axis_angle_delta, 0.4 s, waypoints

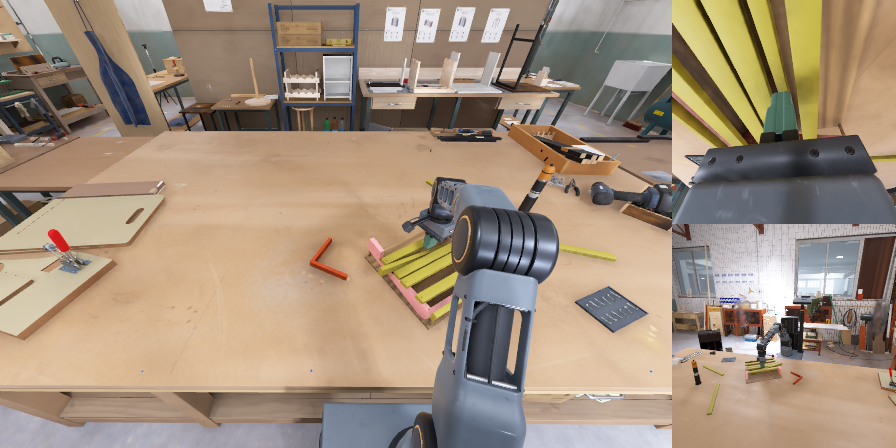R 567 -121 850, 0 0 -100, 86 50 0, 0. Base. Camera 25 167 1383, 76 1 -65, 1 -100 0

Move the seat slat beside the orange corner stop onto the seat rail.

position: -0.9 1.5 1.8; rotation: 0.87 0.49 -0.02 1.1; gripper: 3.0
base: 0.0 0.0 0.0
